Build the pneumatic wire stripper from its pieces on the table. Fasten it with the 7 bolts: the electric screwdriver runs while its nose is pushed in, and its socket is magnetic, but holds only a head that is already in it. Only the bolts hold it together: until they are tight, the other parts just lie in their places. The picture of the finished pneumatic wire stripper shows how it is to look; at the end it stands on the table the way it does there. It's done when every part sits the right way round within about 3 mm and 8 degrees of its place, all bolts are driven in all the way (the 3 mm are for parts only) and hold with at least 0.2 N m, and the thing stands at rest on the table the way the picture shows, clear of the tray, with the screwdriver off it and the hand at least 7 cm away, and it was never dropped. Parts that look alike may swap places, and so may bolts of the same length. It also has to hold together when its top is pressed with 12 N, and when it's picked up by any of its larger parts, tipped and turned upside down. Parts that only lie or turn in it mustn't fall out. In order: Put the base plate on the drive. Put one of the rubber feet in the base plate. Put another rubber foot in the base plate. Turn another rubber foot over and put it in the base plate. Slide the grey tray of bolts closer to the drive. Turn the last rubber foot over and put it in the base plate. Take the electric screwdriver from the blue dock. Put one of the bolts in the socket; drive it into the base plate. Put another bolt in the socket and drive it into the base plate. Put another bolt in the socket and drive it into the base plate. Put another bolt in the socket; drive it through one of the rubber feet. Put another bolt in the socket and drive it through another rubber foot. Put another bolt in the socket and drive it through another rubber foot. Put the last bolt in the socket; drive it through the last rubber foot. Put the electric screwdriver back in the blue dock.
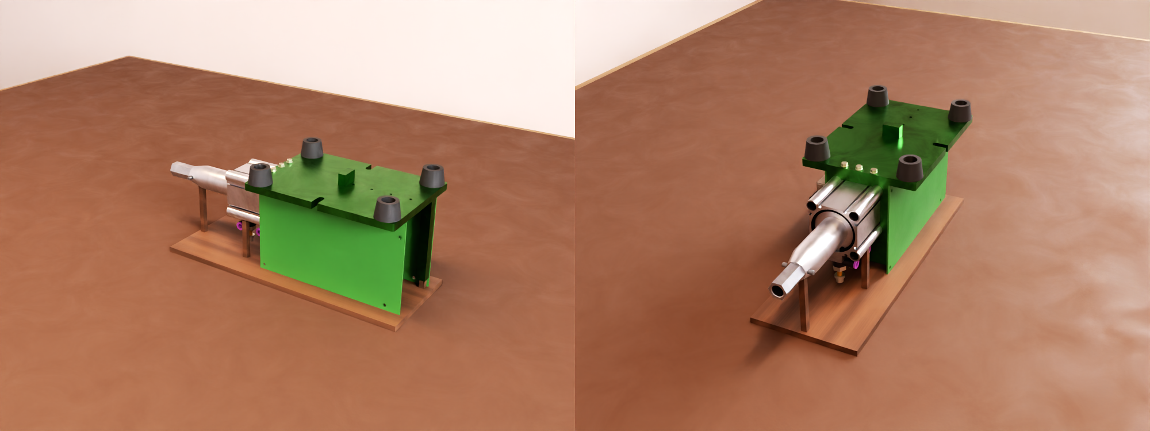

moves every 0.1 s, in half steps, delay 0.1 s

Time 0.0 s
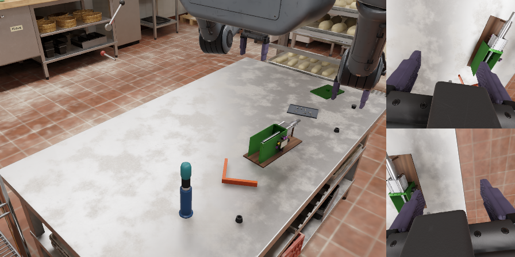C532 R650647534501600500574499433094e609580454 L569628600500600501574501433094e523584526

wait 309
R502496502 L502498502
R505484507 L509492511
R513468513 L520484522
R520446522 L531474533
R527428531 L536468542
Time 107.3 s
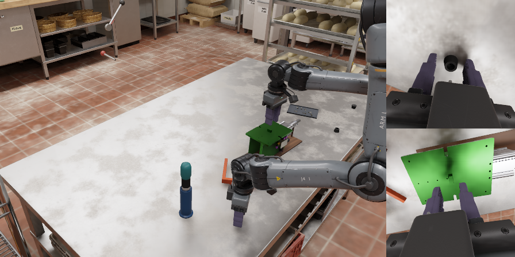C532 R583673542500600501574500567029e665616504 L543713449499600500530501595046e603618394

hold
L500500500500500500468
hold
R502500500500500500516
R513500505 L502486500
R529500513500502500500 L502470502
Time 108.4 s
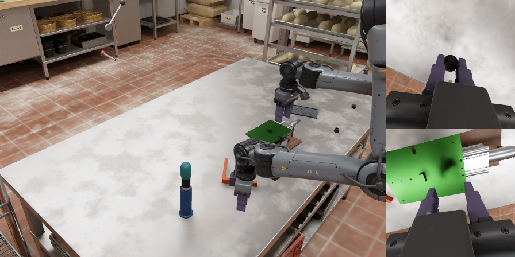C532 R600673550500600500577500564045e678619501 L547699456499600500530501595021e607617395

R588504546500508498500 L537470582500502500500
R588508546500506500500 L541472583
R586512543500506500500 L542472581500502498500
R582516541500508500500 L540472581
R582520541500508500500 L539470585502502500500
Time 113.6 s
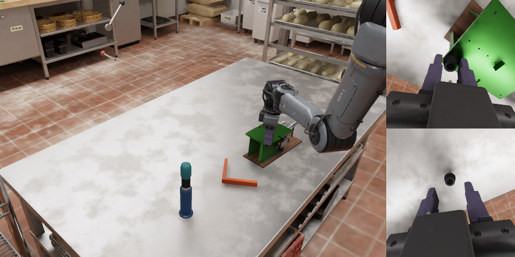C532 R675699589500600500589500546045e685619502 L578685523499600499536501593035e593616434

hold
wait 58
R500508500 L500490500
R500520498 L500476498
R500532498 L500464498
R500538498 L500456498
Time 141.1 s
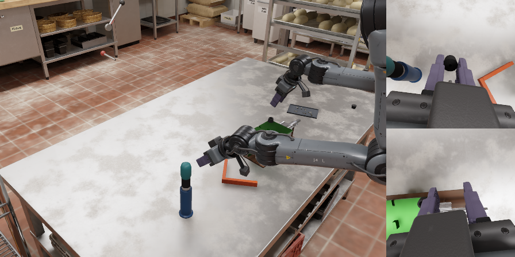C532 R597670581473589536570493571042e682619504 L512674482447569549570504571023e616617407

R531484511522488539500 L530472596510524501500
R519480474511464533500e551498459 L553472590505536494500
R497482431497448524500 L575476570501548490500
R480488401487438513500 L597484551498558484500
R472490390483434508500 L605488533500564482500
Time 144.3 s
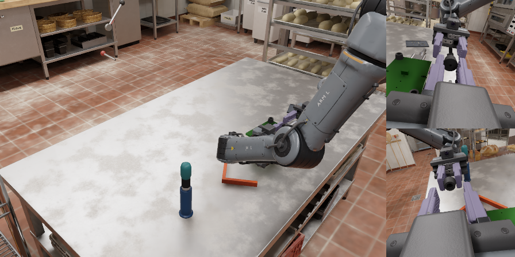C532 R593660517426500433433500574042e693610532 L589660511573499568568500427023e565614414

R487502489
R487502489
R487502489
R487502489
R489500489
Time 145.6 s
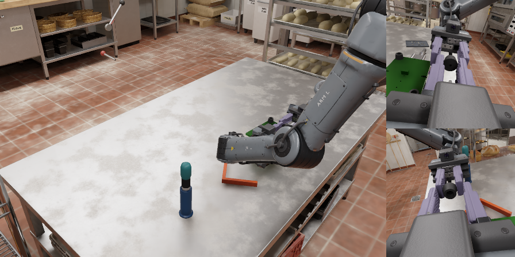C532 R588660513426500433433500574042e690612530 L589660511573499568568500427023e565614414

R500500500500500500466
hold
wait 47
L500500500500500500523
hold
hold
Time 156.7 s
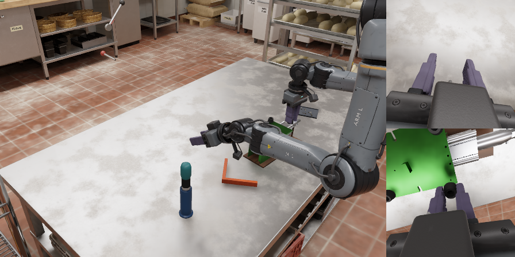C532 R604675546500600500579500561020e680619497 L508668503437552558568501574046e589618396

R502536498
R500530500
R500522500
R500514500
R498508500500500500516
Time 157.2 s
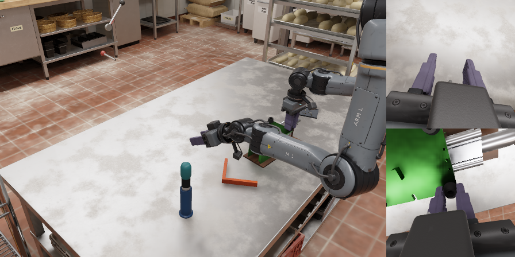C532 R604682546500600500579500561020e681620498 L508668503437552558568501574046e589618396

R498504502
hold
hold
hold
hold
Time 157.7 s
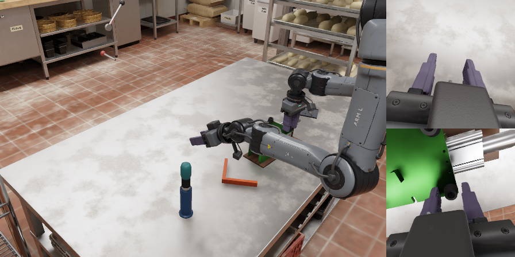C532 R604683546500600500579500561036e680619498 L508668503437552558568501574046e589618396

R500500498
hold
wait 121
R500490500
R500478500
R500466500
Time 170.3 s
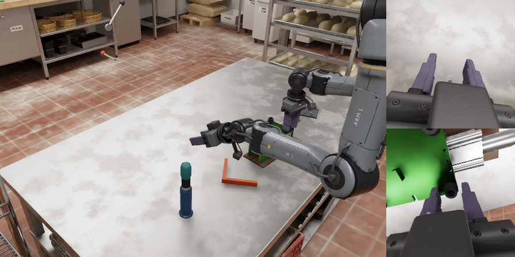C532 R604682546500600500579500561036e681619498 L508668503437552558568501574046e589618396

R498456500
R498460500
R500472502
R502484502
hold
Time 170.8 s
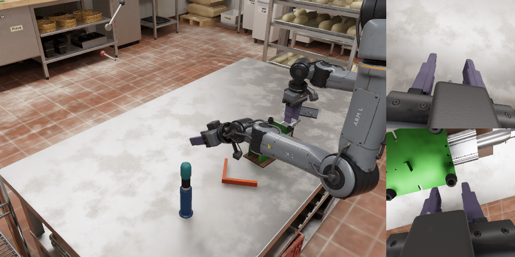C532 R604672546500600500579500561036e680620497 L508668503437552558568501574046e589618396

hold
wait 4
B503500500
B512502498
B523503497
B534505496
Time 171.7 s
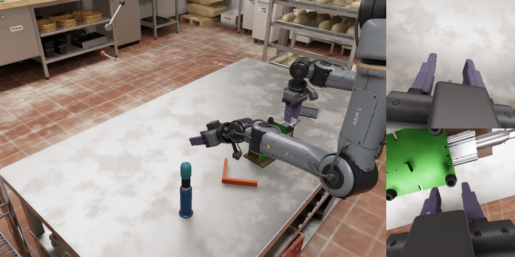C532 R603672547500600500579500561036e679619498 L507668504437552558568501573046e587618397

B544506494
B552507493
B558508493
B562508492
B564508492
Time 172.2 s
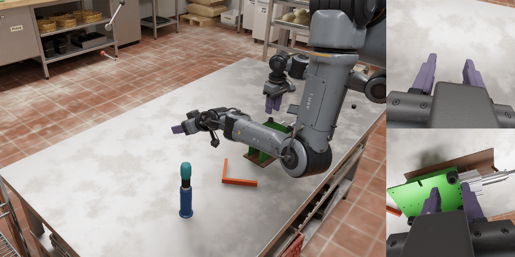C532 R586672565500600500580500559036e661619514 L489668524438552559569501572046e567618415

B564508492
B561508492
B556507492
B550507493
B542506495
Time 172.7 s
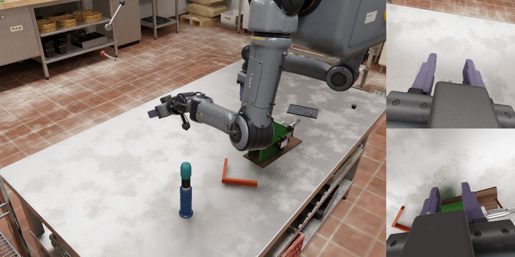C532 R563672590500600500582500557036e636619536 L464667552440552561572501570046e539618440

B532504496
B521503497
B510501499
hold
hold
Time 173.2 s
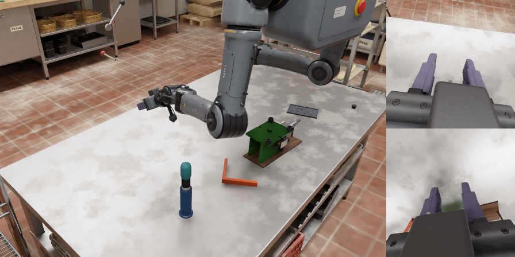C532 R553672601500600500583500556036e625619547 L454667565441552562573501569046e527618452

hold
hold
hold
hold
hold
hold
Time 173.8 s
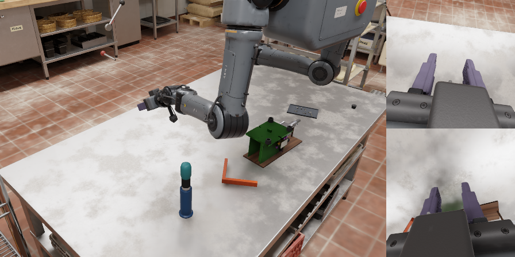C532 R553672601500600500583500556036e626619547 L454668565441552562573501569046e528618452

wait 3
R500504500 L500504500
R500518500e500518500 L500518500e500518500
R500534500e500536500 L500534500e500536500
R500546500e500550500 L500546500e500550498
R500552500e500556500 L500552500e500554498
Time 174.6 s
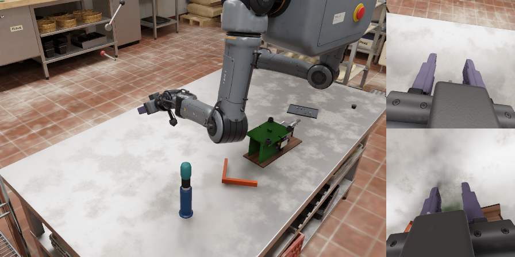C532 R553679601500600500583500556036e626626547 L454674565441552562573501569046e527624452

R500556500e500560500 L500556500e500560498
R500552500e500564500 L500554500e500562498
R500546500e500562500 L500546500e500560496
R500534500e498552498 L500532500e499552494
R500516500e498536498 L500516500e499534494
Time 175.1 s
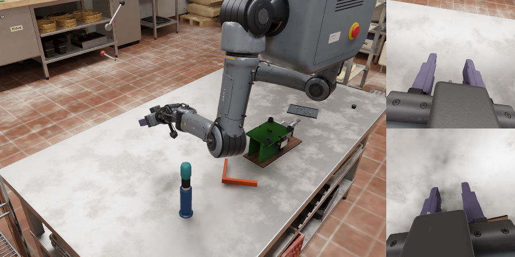C532 R553692601500600500583500556036e626636547 L454687565441552562573501569046e528635452

R500504500 L500504500
hold
hold
hold
hold
hold
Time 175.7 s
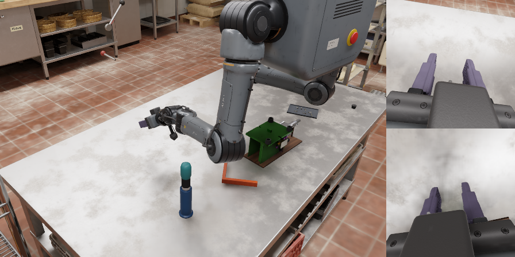C532 R553693601500600500583500556036e626640547 L454688565441552562573501569046e527639452

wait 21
R500500500500500500540
R513500505500506500540
R531498511500516500540
R554496518500528500540
R576496524500538500540
R589496530500544500540
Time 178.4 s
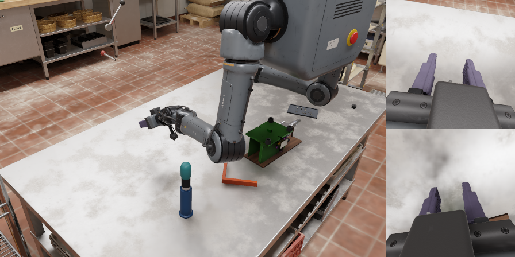C532 R560692603500600500589500545046e629641545 L454688565441552562573501569046e527639452

R595494532500546500534
R597494535500548500500
R595496536500550498500
R595496534500550498500
R597496533500548498500
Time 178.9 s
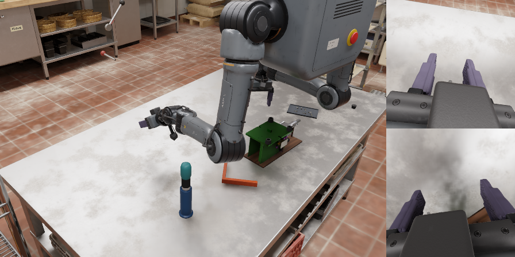C532 R588691613500600500600500497094e637640536 L454688564441552562573501569046e527639452

R597496531500548500500
R597496535500548500500
R597496535500548498500
R599494535500550498500
R599496533500548498500
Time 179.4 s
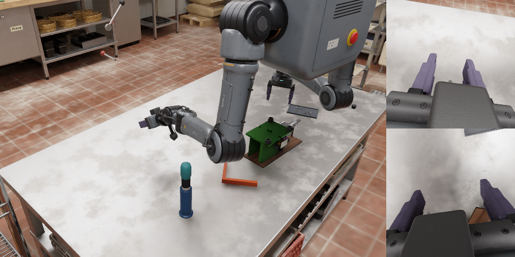C532 R613690621500600500590500456094e637640534 L454688564441552562573501569046e527639452

R595498532500546498500
R583498529500542498500
R570496524500534500500
R551498515500526500500
R531500509500518498500
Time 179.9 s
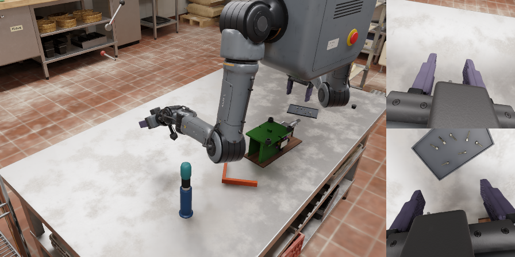C532 R637689629500600499564500423094e636641540 L454688565441552562573501569046e527639452

R515502506500508498500
hold
R500500500
hold
hold
hold
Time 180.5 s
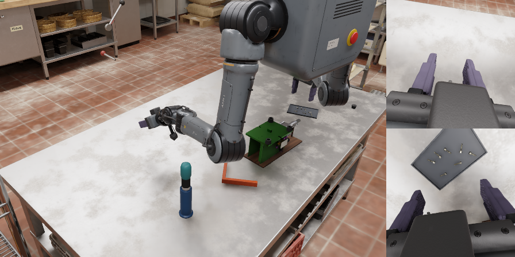C532 R641689630500600499558499418094e637641541 L454688565441552562573501569046e527639452

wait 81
R500502500500498500460
R494514503500490500460
R485528506500478500460
R475544509500462500460
R467554511500450500460
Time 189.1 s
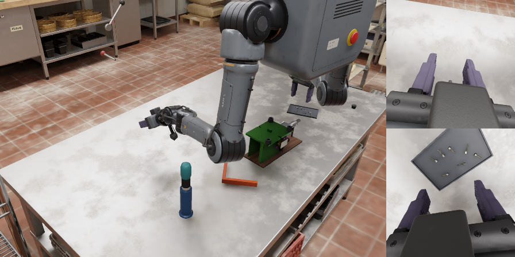C532 R639693631501600499568499426068e636641542 L454688565441552562573501569046e527639452

R465554510502450500460
R471548509502458500460
R479534508500470500460
R487522507500480500500
R494510503500490500500
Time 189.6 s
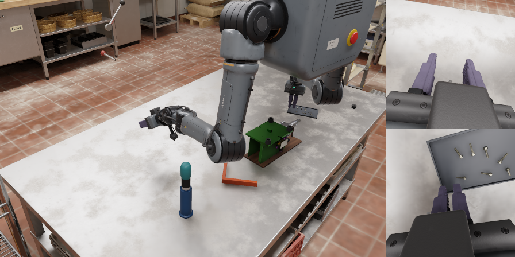C532 R632706634501600499590499457004e632641544 L454688564441552562573501569046e527639452

hold
hold
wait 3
R500504500
R500514500
R500520502
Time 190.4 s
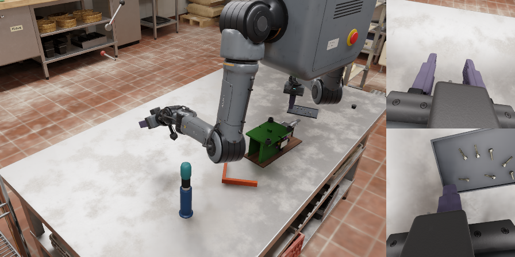C532 R631707634501600499591499460000e632641545 L454688565441552562573501569046e527639452

R498522500
R498518500
R500514500
R502508502
hold
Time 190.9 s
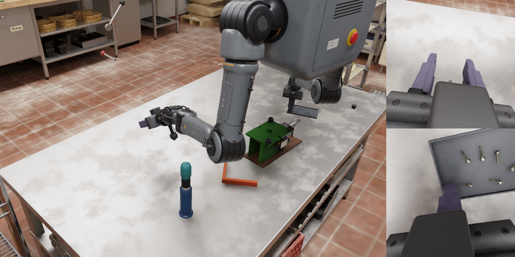C532 R631712634501600499591499460000e632641545 L454688564441552562573501569046e527639452

hold
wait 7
Re510500499
hold
Re514500501
hold
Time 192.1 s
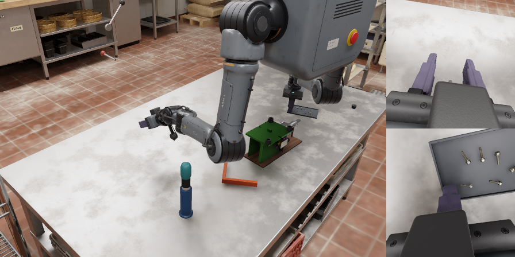C532 R631712634501600500592499460000e633641545 L454688565441552562573501569046e527639452

R490504495e512500501
R475504489500500500500
R458504483
R438504479500498502500
R428504478
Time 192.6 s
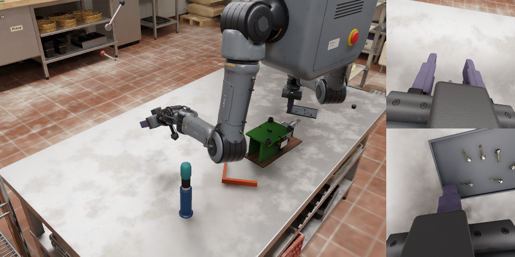C532 R629712633502600500591498459000e635641545 L455689565441552562573501569046e528639452

R432504479
R436504479
R436504479
R434504477
R432504477
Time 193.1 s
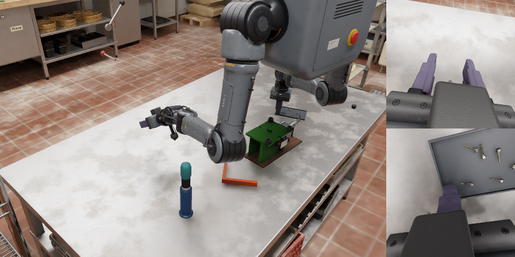C532 R613712629502600500592499460000e635641543 L455689565441552562573501569046e527639452

R434504477
R434504477
R434504477
R434504477
R432504477
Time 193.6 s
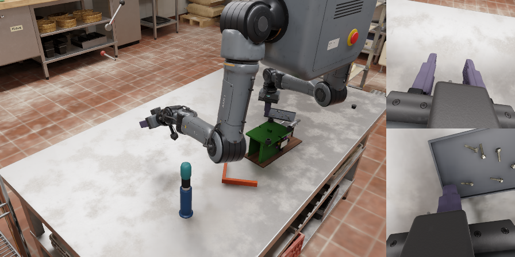C532 R596712623502600500592499460000e634641543 L455688565441552562573501569046e527639452

R432504477
R434504475
R434506475
R432506475
R430506474
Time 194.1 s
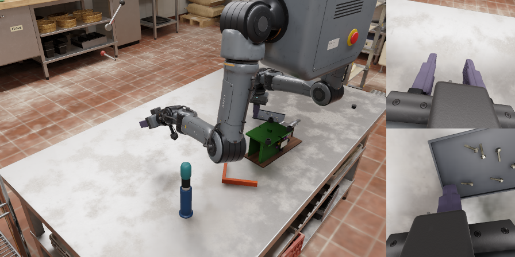C532 R581712619502600500592499460000e631641546 L455689565441552562573501569046e528639452

R430506474
R430506476
R432506475
R431504472
R431504472
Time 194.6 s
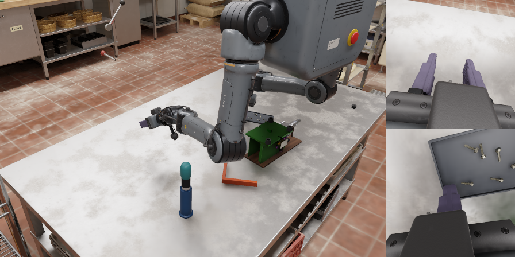C532 R567712615502600500592498460000e627640549 L455689565441552562573501569046e528639452

R431504472
R433504473
R434506475
R434506475
R432504475
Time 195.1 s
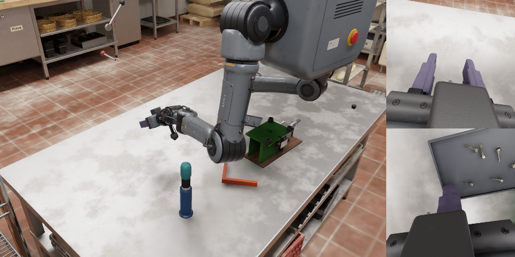C532 R552712610502600500592498460000e619639553 L455688565441552562573501569046e527639452

R430504474
R430504474
R432504475
R432504475
R432504475
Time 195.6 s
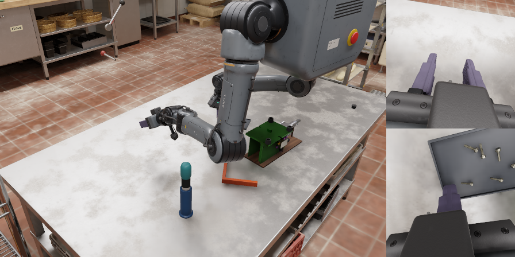C532 R537712605502600500592498460000e608636556 L455688565441552562573501569046e528639452

R432504475
R442506478e463482508
R454506481
R469506485
R479506488
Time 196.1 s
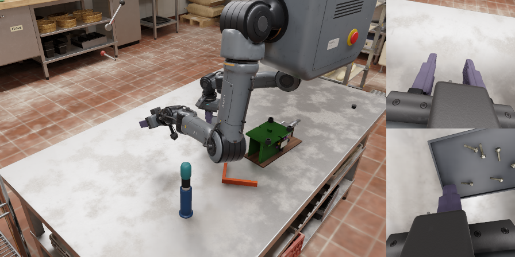C532 R524712602502600500592498460000e598632559 L455688565441552562573501569046e527639452

hold
hold
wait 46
R491506493
R496502498
R500488500
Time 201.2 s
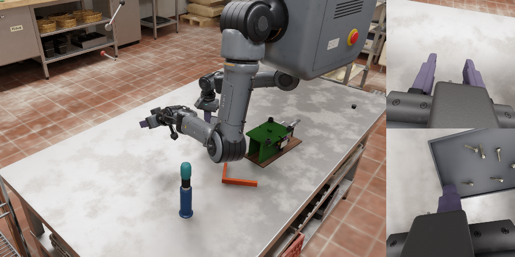C532 R523712601502600500592499460000e597632559 L454688565441552562573501569046e527639452

R500470500500500502540
R504452504500500502540
R512446505500502500540
R535456510500508500540
R567476517500514500539
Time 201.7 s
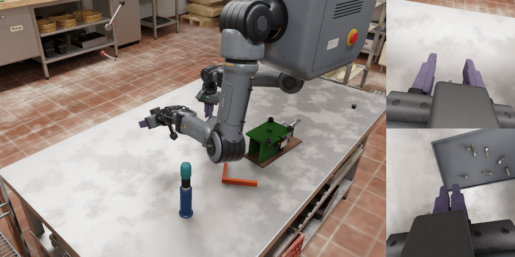C532 R525701602500600500591500459014e601633558 L454688565441552562573501569046e527639452

R592494520500518500500
R600500521500518500500
R601502519498520498500
R599502519500520498500
R598502521500520500500
